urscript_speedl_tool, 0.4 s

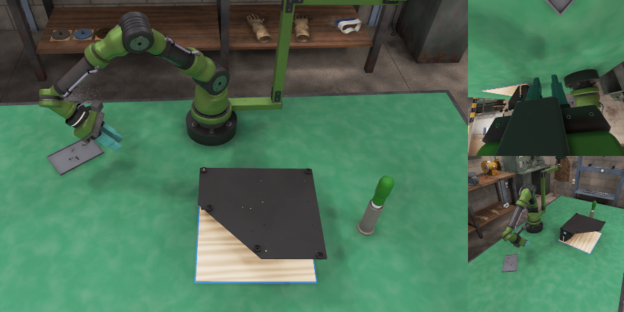R -325 915 879, 66 75 0, -1 0 100, 23. Camera 1005, 2 74 67, 100 -3 0

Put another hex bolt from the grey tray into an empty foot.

speedl(in_tool([0.196, 0.112, -0.060, -0.02, 0.76, -0.02]), a=5)
rq_move(192)
